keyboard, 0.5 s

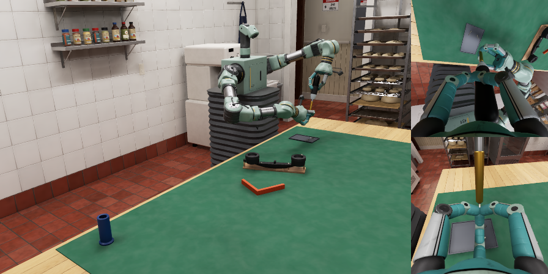R 564 534 2007, 71 34 62, 44 47 -76, 0, tips 0 -7 133, 7 4 133, -6 4 132. L 618 388 2035, -30 93 -20, 18 -15 -97, 29, tips 0 -9 137, -5 -17 142, -41 3 143. Base. Camera 671, -1 30 95, 100 5 0

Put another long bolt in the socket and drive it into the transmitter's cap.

L> a2 w7 i5 q19 j4 x15
